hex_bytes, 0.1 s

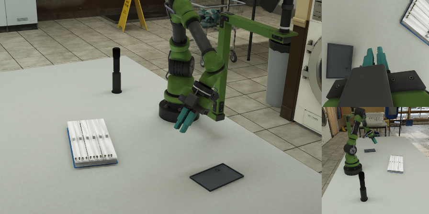R 83 629 1300, -45 87 -19, -78 -29 55, 12. Camera 1538, 1 40 92, 100 -3 0

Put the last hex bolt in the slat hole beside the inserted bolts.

7BC7957DF83179798ADEC
